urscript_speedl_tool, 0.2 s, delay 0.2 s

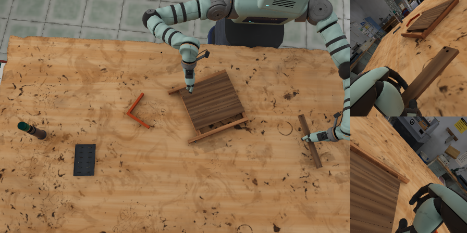R 75 1325 490, 0 100 1, -4 1 -100, 20, tips 13 17 91, 14 62 91, 6 37 62. L 626 1413 262, -4 100 7, 96 2 27, 13, tips 14 -21 91, 14 -56 91, 5 -38 53. Base. Camera 1466, 1 97 25, 100 -1 0

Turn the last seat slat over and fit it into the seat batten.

speedl(in_tool([0.000, 0.000, 0.000, 0.00, 0.00, 0.00]), a=5) # right
rq_move(188) # right
set_thumb([0.000, -0.005, 0.000]) # right
set_index([0.000, 0.005, 0.000]) # right
set_middle([0.000, 0.000, 0.000]) # right
speedl(in_tool([0.103, -0.047, -0.075, 0.23, 0.53, -0.44]), a=5) # left
rq_move(255) # left
set_thumb([0.000, 0.000, 0.000]) # left
set_index([0.000, 0.000, 0.000]) # left
set_middle([0.000, 0.000, 0.000]) # left
set_base([0.000, 0.000, 0.00])
